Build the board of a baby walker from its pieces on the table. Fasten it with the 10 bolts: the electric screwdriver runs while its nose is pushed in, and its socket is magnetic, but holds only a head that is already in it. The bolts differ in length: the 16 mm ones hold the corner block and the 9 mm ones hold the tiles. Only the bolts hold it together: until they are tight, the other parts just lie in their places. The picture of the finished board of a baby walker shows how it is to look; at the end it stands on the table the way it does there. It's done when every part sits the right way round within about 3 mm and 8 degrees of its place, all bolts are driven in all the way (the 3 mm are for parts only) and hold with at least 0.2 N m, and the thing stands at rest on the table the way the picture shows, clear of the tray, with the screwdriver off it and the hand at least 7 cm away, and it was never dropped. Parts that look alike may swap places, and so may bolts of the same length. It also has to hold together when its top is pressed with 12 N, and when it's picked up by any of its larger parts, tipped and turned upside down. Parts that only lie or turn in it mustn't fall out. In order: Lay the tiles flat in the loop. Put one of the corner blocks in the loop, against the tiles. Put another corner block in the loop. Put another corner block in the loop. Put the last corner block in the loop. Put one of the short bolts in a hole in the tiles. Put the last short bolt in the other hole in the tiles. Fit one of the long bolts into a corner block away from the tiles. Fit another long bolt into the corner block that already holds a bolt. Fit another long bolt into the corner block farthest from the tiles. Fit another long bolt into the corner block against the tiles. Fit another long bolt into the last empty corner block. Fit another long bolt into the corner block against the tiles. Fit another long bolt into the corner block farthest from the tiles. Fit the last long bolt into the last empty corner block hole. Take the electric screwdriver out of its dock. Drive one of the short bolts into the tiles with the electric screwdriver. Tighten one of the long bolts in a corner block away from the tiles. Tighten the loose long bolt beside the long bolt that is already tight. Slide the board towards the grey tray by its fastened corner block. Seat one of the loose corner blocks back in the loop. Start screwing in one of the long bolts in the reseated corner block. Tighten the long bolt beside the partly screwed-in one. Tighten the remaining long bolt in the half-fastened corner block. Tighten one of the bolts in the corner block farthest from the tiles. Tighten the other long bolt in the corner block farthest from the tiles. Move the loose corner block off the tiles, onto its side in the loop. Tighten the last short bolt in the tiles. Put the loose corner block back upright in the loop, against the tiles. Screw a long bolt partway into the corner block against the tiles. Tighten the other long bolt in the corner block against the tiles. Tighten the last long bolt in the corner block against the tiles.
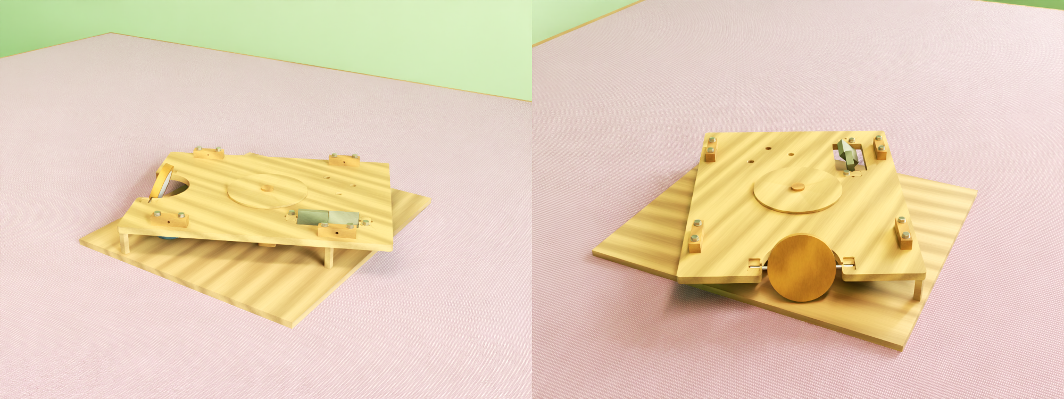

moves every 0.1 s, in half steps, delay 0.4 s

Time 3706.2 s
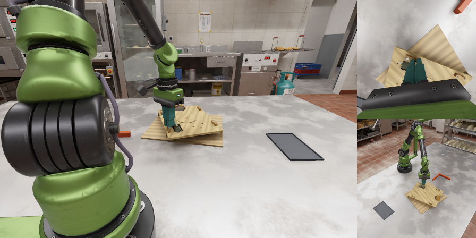C526 R486571376501600500431501572005e457460327

R501500496501560499500
R501500499500544500506
R501500499500524500500
hold
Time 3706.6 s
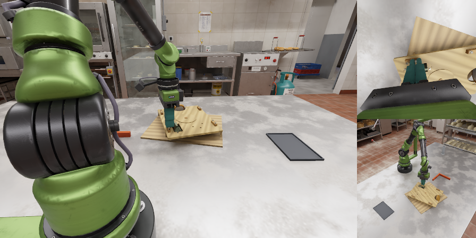C526 R486571375500600499482501598005e452462329

hold
hold
hold
R500500500500496500500
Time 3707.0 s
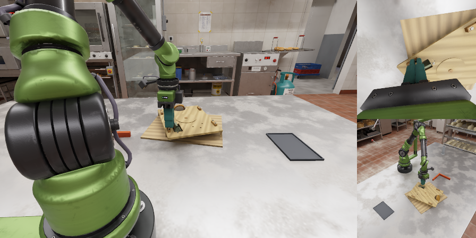C526 R486571375500600500516500599005e449463329

R500500500500482500500
R500502503500464500500
R500502503500444500500
R499500504500428500500
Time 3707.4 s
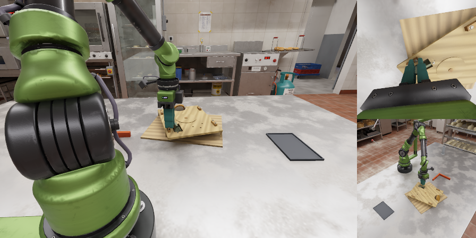C526 R487571375501600500516500599011e449463329

R499498504500422500500
R499498504499422501500
R499500504499422501500
R497500503500422500500
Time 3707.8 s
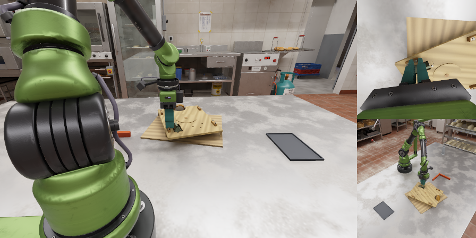C526 R487571375501600500492500600011e452462329

R497498503500422500500
R497500503500422500500
R496500502500422500500
R496500502500422500500
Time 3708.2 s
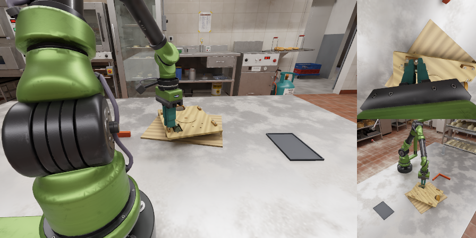C526 R486571376500600499438500579011e457461328

R496500502500422500500
R497500500500422500500e508498497
R496500499500422500500
R496500499500422500500
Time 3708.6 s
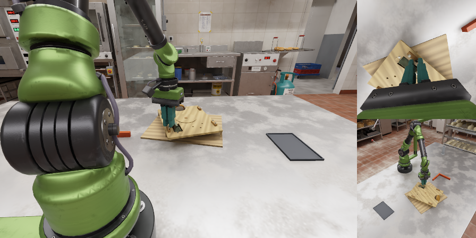C526 R486571377500600500405500532011e460460326

R499500499500422500500
R497500497500420500500
R498500496500420500500
R497500494500422500500
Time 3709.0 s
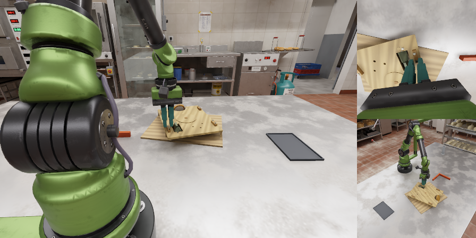C526 R485571377500600500403500475011e463459325

R497500497500422500500
R497500497500422500500
R498500496500422500500
R500500494499422499500
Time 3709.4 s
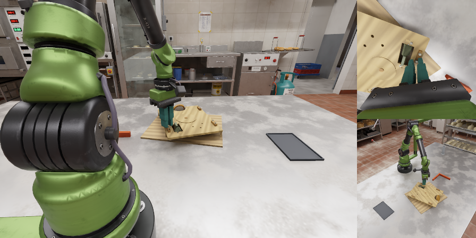C526 R484571376500600500433500426011e466458324

R500500497499422499500
R500500497499426501500
R501500496499440501500
R500500497500456500500
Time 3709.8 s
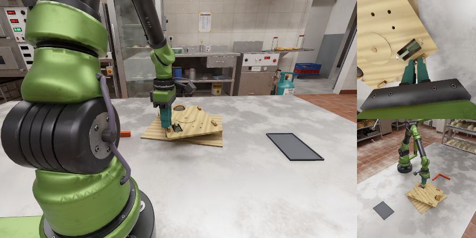C526 R484571375500600500484500401011e469458322

R500500500500478500500
R500500500
R500500500500500500500
hold
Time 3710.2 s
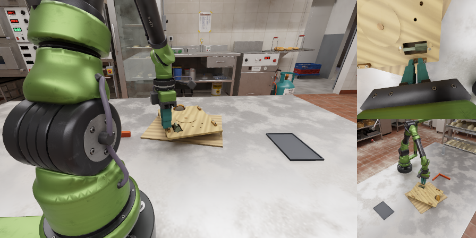C526 R484571375500600499532499405011e471458322

hold
hold
hold
hold
hold
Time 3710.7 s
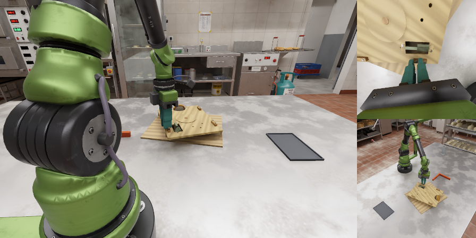C526 R484571374500600499545499411011e472458321

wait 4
R500500500500500500497
hold
hold
hold
R500500500500500500497
hold
R500500500500506500500
R500500500500520500508
R500500500500540500500
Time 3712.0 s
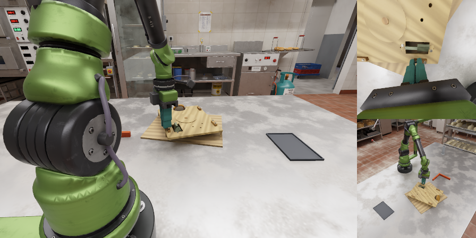C526 R484571374500600500545499411006e472458321

R500498503500560500500
R499498504500572500500
R500498506500578500500
R500498506500578500500
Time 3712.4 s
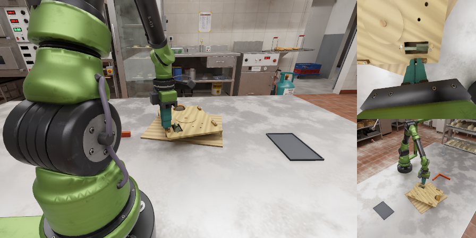C526 R484571375500600500536500407005e472458321

R500498503500578500500e480502507
R502500504501578499500
R502500504501578499500
R503500503500578500500
